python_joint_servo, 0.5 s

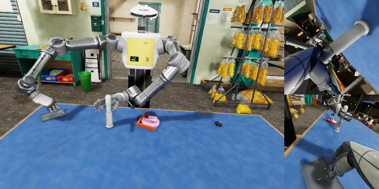R joints 58 75 -86 62 145 -74 -88, 509 -551 51, -30 5 -95, 27 96 -3, 0, tips 18 40 122, 19 62 123, 7 47 80, -11 44 72. L joints 85 19 -121 90 -45 -53 54, 630 -174 154, 96 -26 -6, 27 95 13, 103, tips 9 10 133, 24 -107 136, 6 -111 135, -11 -113 131. Torso joints 721. Base. Camera 1391 39 628, -90 -1 -43, -3 100 5
right.servo_j([1.015, 1.311, -1.510, 1.090, 2.525, -1.299, -1.535])
right.gripper.move(0.000)
right.move_thumb(0.018, 0.040, 0.122)
right.move_index(0.019, 0.062, 0.123)
right.move_middle(0.007, 0.047, 0.080)
right.move_ring(-0.011, 0.044, 0.072)
left.servo_j([1.477, 0.338, -2.113, 1.567, -0.780, -0.918, 0.947])
left.gripper.move(0.103)
left.move_thumb(0.009, 0.010, 0.133)
left.move_index(0.024, -0.107, 0.136)
left.move_middle(0.006, -0.111, 0.135)
left.move_ring(-0.011, -0.113, 0.131)
torso.move(0.721)
base.move(0.000, 0.000, 0.000)

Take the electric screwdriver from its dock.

right.move_thumb(0.017, 0.040, 0.122)
right.move_middle(0.007, 0.046, 0.080)
left.gripper.move(0.073)
left.move_index(0.017, -0.113, 0.134)
left.move_middle(0.007, -0.047, 0.081)
left.move_ring(-0.011, -0.042, 0.075)
